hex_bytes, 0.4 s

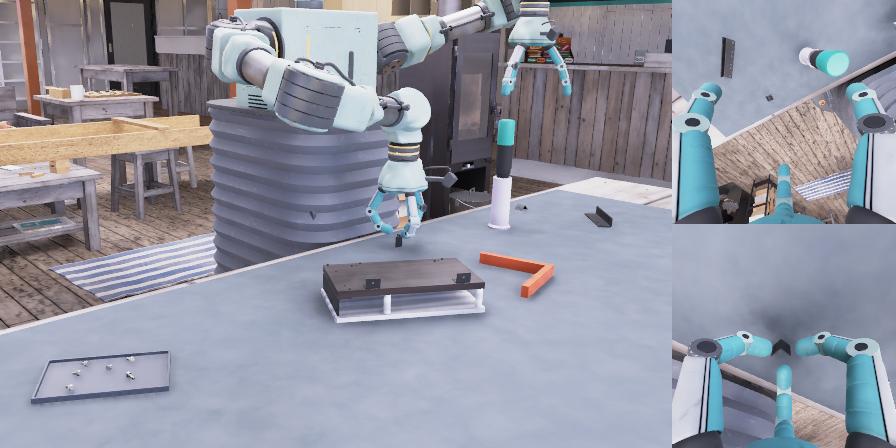R 131 364 1260, 0 100 0, -69 0 -72, 30, tips 0 -23 132, 20 11 132, -20 12 133. L 419 94 1487, -1 100 0, -74 0 -68, 142, tips 0 82 147, 71 -41 147, -71 -41 147. Base. Camera 389, 0 26 96, 100 -1 0

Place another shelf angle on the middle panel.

80B8227FD7FA7FE45DC7F80080080080A810800800800800800800800800800800000800800800800800800800800800800800800
